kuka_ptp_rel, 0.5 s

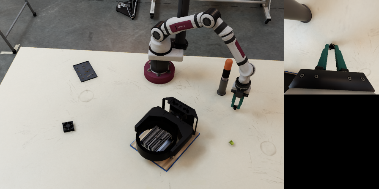R joints -59 49 88 -13 50 66, 236 393 36, 0 0 -100, 35 94 0, 20. Camera 1338 30 1267, -68 -6 -73, -9 100 0

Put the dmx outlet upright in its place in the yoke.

PTP_REL {A1 8.99, A2 -8.25, A3 2.65, A4 -2.90, A5 13.95, A6 -28.07}
GRIP(13.6)
